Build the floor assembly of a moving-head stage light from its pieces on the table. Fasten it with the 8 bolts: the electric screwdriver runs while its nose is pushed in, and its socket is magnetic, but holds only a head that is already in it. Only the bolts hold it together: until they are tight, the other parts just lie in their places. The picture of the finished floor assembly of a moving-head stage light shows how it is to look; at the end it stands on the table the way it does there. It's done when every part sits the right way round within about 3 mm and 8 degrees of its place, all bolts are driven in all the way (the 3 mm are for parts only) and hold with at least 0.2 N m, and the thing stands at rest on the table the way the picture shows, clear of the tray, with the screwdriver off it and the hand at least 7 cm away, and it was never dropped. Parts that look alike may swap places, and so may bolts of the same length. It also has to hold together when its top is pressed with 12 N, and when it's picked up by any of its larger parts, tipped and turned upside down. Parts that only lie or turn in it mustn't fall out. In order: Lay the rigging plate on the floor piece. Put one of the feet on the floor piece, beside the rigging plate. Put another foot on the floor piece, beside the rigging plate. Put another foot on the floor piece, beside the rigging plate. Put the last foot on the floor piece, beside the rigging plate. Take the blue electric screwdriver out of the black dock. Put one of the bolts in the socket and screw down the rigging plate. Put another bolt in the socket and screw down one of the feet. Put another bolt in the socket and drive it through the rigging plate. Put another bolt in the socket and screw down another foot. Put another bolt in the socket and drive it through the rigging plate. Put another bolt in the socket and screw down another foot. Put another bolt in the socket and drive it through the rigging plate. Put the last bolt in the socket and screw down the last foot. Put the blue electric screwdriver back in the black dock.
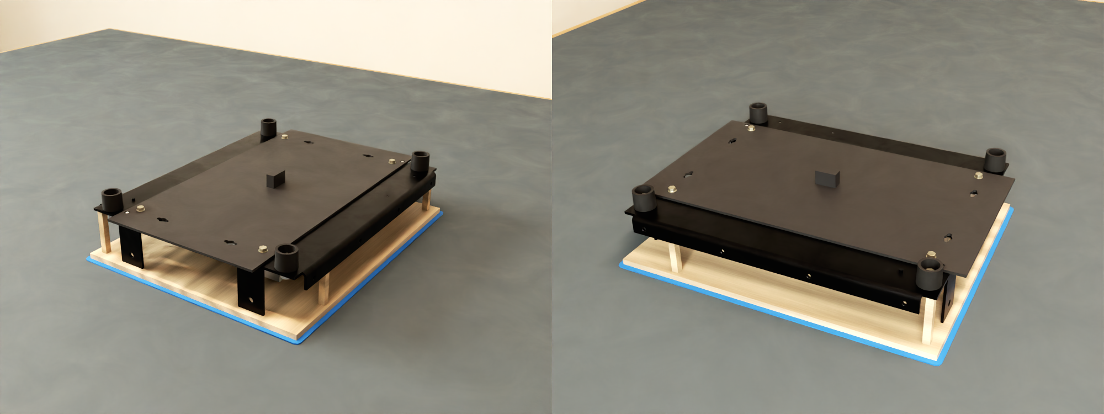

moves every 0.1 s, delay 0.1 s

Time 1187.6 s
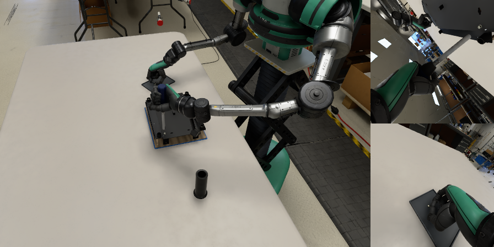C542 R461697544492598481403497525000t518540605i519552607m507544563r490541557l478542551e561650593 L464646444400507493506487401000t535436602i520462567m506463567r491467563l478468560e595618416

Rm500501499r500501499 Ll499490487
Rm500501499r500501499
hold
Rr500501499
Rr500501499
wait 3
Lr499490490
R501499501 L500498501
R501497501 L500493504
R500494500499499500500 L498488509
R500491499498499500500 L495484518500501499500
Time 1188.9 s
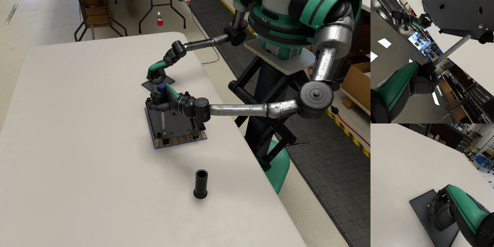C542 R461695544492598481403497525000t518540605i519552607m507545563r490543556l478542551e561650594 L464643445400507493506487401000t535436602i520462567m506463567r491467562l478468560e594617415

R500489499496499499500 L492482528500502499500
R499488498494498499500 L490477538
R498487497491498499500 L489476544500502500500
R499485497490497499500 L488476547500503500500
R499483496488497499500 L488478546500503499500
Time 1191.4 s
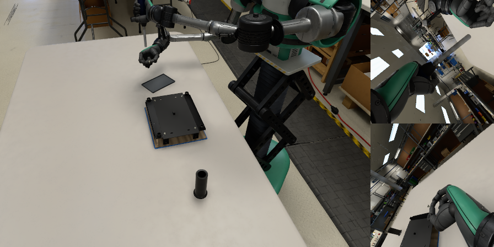C542 R458658530526506404404510475000t518540605i519552607m507545563r490543556l478542551e552650593 L441602529401507514485487402000t535436602i520462567m506463567r491467563l478468560e550582447

R498485493484495498500 Ll500490488
R498485494485495499500
R498485494487496499500
R498485494488497499500
R498486495490497499500
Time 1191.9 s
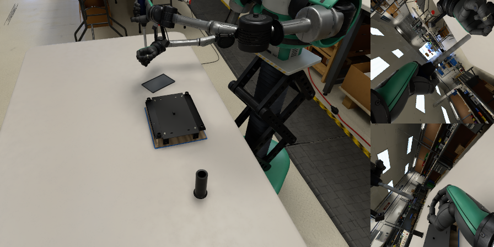C542 R457649527533480408406505465000t518540605i519552607m507545563r490543556l478542551e547651585 L441602529401507514485487402000t535436602i520462567m506463567r491467563l478468560e550582447

R499487495492498500500
R499489496494498500500
R500490497495499499500 Lr498490491
R500491498
R501493499499500500500
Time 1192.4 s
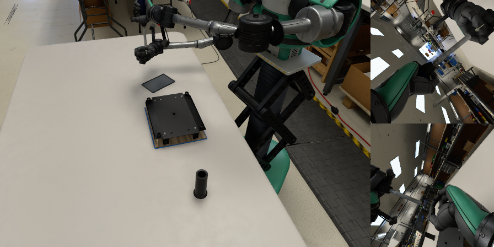C542 R456642525536468412408502462000t518540605i519552607m507545563r490543556l478542551e545651582 L441602529401507514485487402000t535436602i520462567m506463567r490467563l478468560e550582447

hold
hold
hold
Ll499491487
R500499500 Lr499490491
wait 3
Li501494492
Lr499490490
Ll500490487
hold
hold
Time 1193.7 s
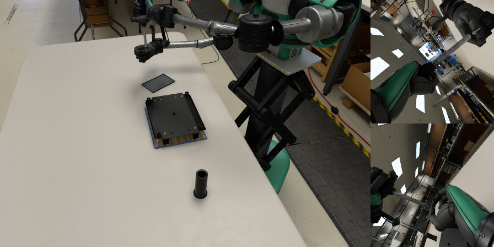C542 R456641525536468412408501462000t518540605i519552607m507545563r490543556l478542551e545651582 L441602529401507514485487402000t535436602i520462567m505463567r491467563l478468560e550582447

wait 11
Li501493492m499491492
hold
hold
hold
Ll500491486
hold
hold
Lr500489491
Lm500491492
hold
hold
Lr499490491
hold
Li500493492
Lr498490491
hold
Lm500491491
Ll500490487
hold
hold
hold
hold
Lr499490490
Li501493492
hold
hold
hold
hold
hold
hold
Ll499490487
hold
hold
hold
L500499501500503500500m500490492
R500498500500499500500 L500499502500508500500
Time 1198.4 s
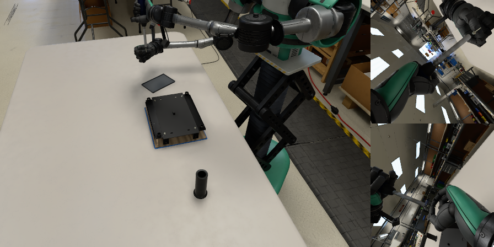C542 R456641525536468412408501462000t518540605i519552607m507545563r490543556l478542551e545651582 L441602529401507515485487402000t535436602i520462567m505463567r491467562l478468560e550583447

L501499503500510500500
R501498500500499500500 L501499504500511499500r499489491
R501498500500499500500t500504497 L501499503500508499500
hold
hold
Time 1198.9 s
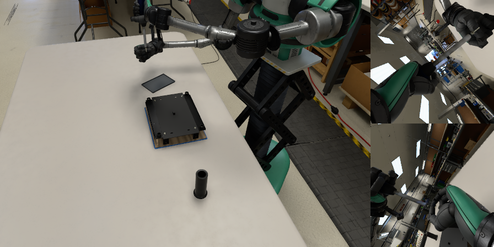C542 R456640525537468413408501460000t518540605i519552607m507545563r490543556l478542551e544651583 L441602531405507529470487406000t535436602i520462567m506463567r491467563l478468560e550587449

hold
hold
hold
hold
hold
hold
Lm500491491
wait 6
Lr498490490
Lm499491492
hold
hold
hold
hold
hold
Lr499490491
Ll500490488
hold
hold
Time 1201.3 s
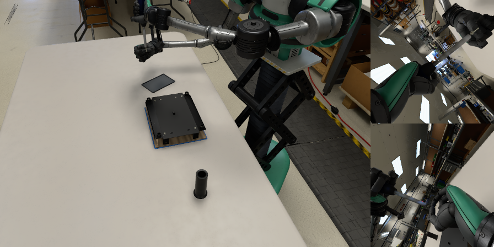C542 R456640525537468413408502460000t518540605i519552607m507545563r490543556l478542551e544651583 L441602531405507529470487406000t535436602i520462567m505463567r490467563l478468560e550587449

Lm500491491
hold
hold
Lr499490490
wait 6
Ll500491487
Lm500491492
hold
hold
hold
hold
hold
Ll499491487
hold
Lr500489491
hold
hold
hold
Lm500491491r499490490
R500498499500499500500 Ll500490487
R500496498
R500496498500498500500 Lr498490490
